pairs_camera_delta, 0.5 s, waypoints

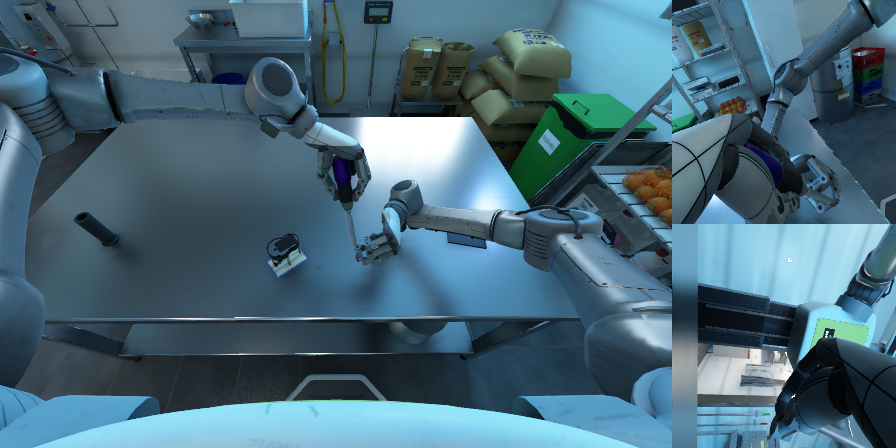R 51 82 605, -88 48 -1, 25 44 -86, 0, tips 19 47 122, 20 56 124, 7 47 75, -11 44 67. L 20 -63 521, 11 82 56, -99 9 7, 20, tips 16 -33 133, 26 -70 135, 7 -68 134, -12 -46 60. Base. Head 0 52. Camera 653, 0 -61 -79

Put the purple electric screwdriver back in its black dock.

R: position x=+0 y=+0 z=+1 rotation rx=+0.3 ry=+0.0 rz=-0.1 grip=+1 thumb thumb_x=+1 thumb_y=+4 thumb_z=-1 index index_x=+1 index_y=-5 index_z=-3 middle middle_x=+0 middle_y=+0 middle_z=+0 ring ring_x=+0 ring_y=+0 ring_z=+0 | L: position x=+2 y=+16 z=+5 rotation rx=-0.9 ry=-5.0 rz=-3.4 grip=-15 thumb thumb_x=-7 thumb_y=-36 thumb_z=-17 index index_x=-4 index_y=+20 index_z=-8 middle middle_x=+0 middle_y=+15 middle_z=-8 ring ring_x=+0 ring_y=+0 ring_z=+0 | base forward=+0 left=+0 turn_left=+0.0 | head pan=-0.2 tilt=-0.1
